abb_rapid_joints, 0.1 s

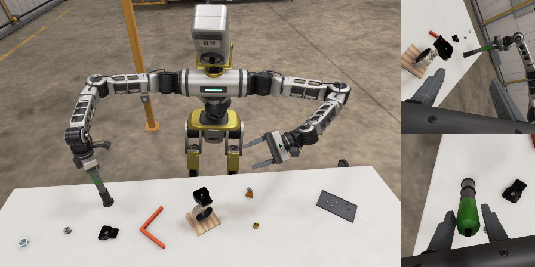R joints 113 71 -120 84 -82 83 -122, 442 -467 201, 0 -1 -100, 74 67 0, 41. L joints 100 74 -104 115 -26 39 -19, 425 144 319, 21 -91 -35, -54 -41 74, 70. Torso joints 412. Base. Camera 1024 25 944, -75 -7 -65, -7 100 -3
T_ROB_R: MoveAbsJ [113.2,71.0,-119.9,83.7,-81.6,83.2,-121.6], vmax, fine, tool0;
T_ROB_R: g_MoveTo 40.9;
T_ROB_L: MoveAbsJ [99.5,74.1,-103.7,114.6,-26.4,39.4,-19.4], vmax, fine, tool0;
T_ROB_L: g_MoveTo 70.1;
Set_torso [412.4];
Set_base [0.0,0.0,0.0];

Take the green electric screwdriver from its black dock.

T_ROB_R: MoveAbsJ [111.8,71.1,-120.1,83.7,-81.9,81.6,-121.5], vmax, fine, tool0;
T_ROB_L: g_MoveTo 70.6;
